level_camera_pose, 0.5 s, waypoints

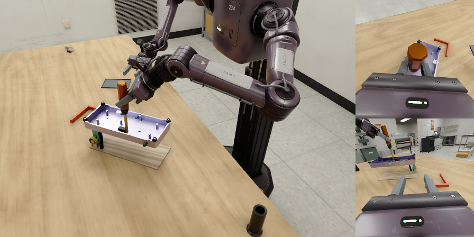R -220 624 1179, -35 11 -93, -94 1 35, 50. L -191 527 798, -77 64 10, 12 0 99, 29. Base. Camera 782, 0 60 80, 100 0 0
R445656545465511407406501535050 L452632450423564510512500599029 B500500500

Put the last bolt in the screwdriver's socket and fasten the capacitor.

L452631449424564510512500599020
